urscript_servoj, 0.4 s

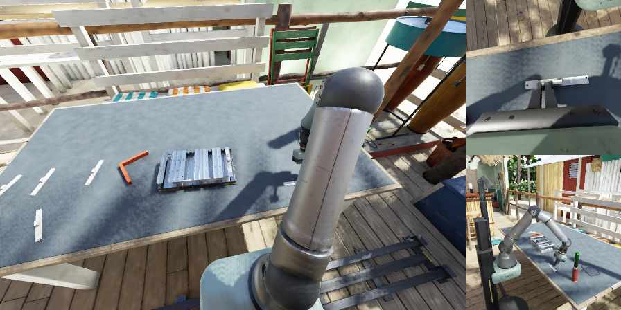R joints 30 33 -2 107 -13 66 -20, 363 -255 21, -46 4 -89, 8 100 0, 6. Torso joints 380. Base. Camera 10 134 630, 66 -14 -74, -20 -98 0
servoj([0.5312, 0.5757, -0.0283, 1.8597, -0.2216, 1.1531, -0.3477])
rq_move(240)
set_torso([0.380])
set_base([0.000, 0.000, 0.0000])

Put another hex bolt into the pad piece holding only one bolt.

servoj([0.5303, 0.5829, -0.0283, 1.8598, -0.2215, 1.1466, -0.3459])
rq_move(241)
set_base([0.000, 0.000, 0.0001])
